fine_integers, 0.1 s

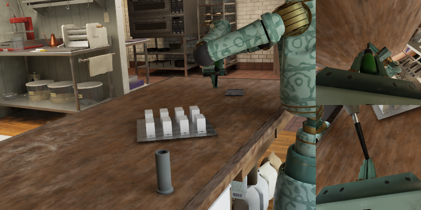R 528 -174 85, -35 61 -71, 86 50 0, 1. L 472 -75 217, 31 -50 -81, 78 -35 52, 34. Base. Camera -202 1546 476, 52 -82 -25, -85 -52 -7
52782,-17392,8470,-12054,-21017,-4995,100,47234,-7544,21730,21715,12620,159,3399,0,0,0

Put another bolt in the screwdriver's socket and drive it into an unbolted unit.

52762,-17362,8560,-12034,-20989,-5013,0,47233,-7577,21694,21740,12623,148,91,-2,1,0
